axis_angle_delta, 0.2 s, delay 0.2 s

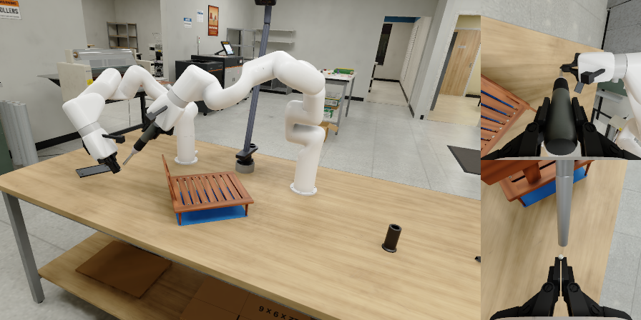R 564 -315 159, -13 48 -86, 97 25 -1, 2. L 524 -154 324, 18 -61 -77, 7 -77 63, 31. Camera 1315 540 646, -85 -37 -38, -42 91 5

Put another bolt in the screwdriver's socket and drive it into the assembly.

right position: 0.1 0.2 0.4; gripper: 0.0
left position: 0.0 0.0 0.1; rotation: -0.92 -0.38 -0.12 0.2; gripper: 0.0
